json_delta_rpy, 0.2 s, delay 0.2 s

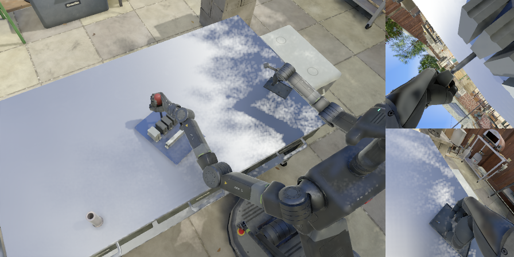R 641 -304 42, 3 10 -99, 59 -81 -6, 2, tips 17 34 106, 18 60 107, 6 43 74, -10 40 66, -21 39 59. L 769 427 155, 49 86 -15, -84 51 18, 0, tips 35 -63 103, 20 -36 70, 5 -35 70, -9 -30 65, -21 -29 64. Base. Camera 28 654 1244, 41 -28 -87, -50 -86 4

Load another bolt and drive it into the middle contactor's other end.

{"left": {"position": {"x": 1.7, "y": 1.0, "z": 0.6}}}
